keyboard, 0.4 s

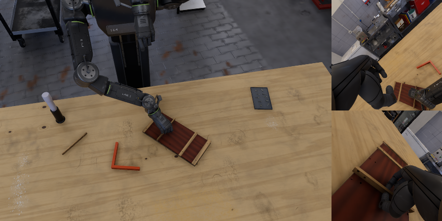R 12 1185 658, 6 100 -6, 76 -9 -64, 0, tips 15 30 90, 16 46 92, 5 38 54, -8 36 48, -18 35 44. L -81 691 733, 0 100 0, -19 0 98, 11, tips 14 -23 90, 14 -56 92, 5 -36 62, -9 -34 55, -18 -33 50. Base. Camera 1200, 1 84 55, 100 -1 0

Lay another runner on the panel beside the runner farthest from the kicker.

R> z13 thumb 0 -11 2 index -1 11 0 middle 0 -1 5 ring 0 -2 3 little -1 0 3
